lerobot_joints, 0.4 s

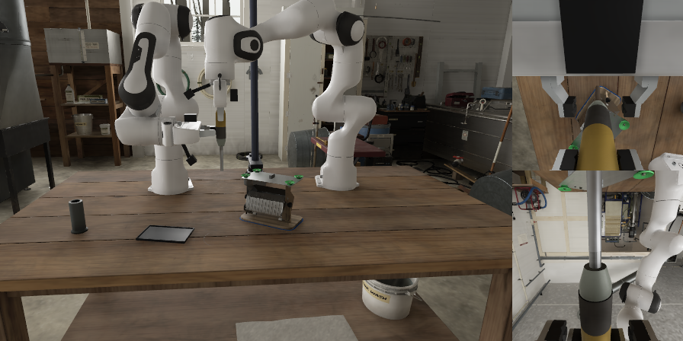R joints -13 -11 9 159 87 94 -148, 396 -173 301, 0 100 0, -100 0 0, 51. L joints 16 13 44 104 -9 67 -27, 398 -145 347, 0 0 -100, -100 0 0, 32. Camera 1491 -138 473, -96 9 -27, 9 100 1
{"right_j1.pos": -13.3, "right_j2.pos": -11.1, "right_j3.pos": 9.0, "right_j4.pos": 159.5, "right_j5.pos": 86.8, "right_j6.pos": 93.7, "right_j7.pos": -148.5, "right_grip.pos": 64, "left_j1.pos": 15.9, "left_j2.pos": 12.6, "left_j3.pos": 43.7, "left_j4.pos": 104.1, "left_j5.pos": -9.4, "left_j6.pos": 66.6, "left_j7.pos": -27.4, "left_grip.pos": 40}

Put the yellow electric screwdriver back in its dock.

{"right_j1.pos": -10.5, "right_j2.pos": -11.2, "right_j3.pos": 11.5, "right_j4.pos": 159.6, "right_j5.pos": 91.8, "right_j6.pos": 91.2, "right_j7.pos": -148.5, "right_grip.pos": 64, "left_j1.pos": 15.8, "left_j2.pos": 12.5, "left_j3.pos": 43.7, "left_j4.pos": 104.1, "left_j5.pos": -9.3, "left_j6.pos": 66.6, "left_j7.pos": -27.5, "left_grip.pos": 1}
